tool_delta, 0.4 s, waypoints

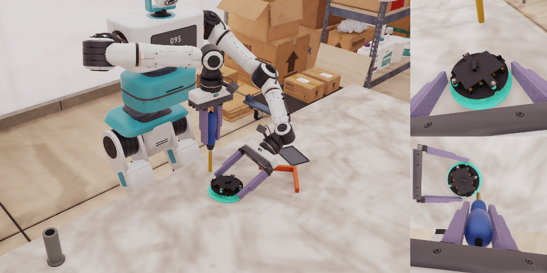R 23 692 1155, 1 100 0, -81 1 -58, 35. L 89 884 1175, -74 48 -47, -54 0 84, 122. Base. Camera 911, 1 51 86, 100 -1 0

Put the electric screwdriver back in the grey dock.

R498596488499500551490 L517501455500500500501 B500500500
